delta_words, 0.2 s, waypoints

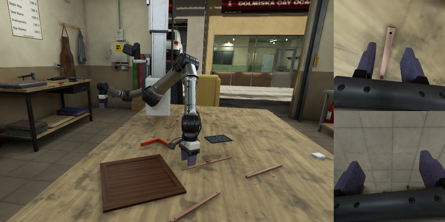R -555 393 1667, 0 100 0, 2 0 -100, 94. L 107 432 790, 0 100 0, -43 0 90, 44. Base. Camera 1235, 1 25 97, 100 -2 0

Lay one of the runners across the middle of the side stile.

L right 1 down 2 open 3 B500500500
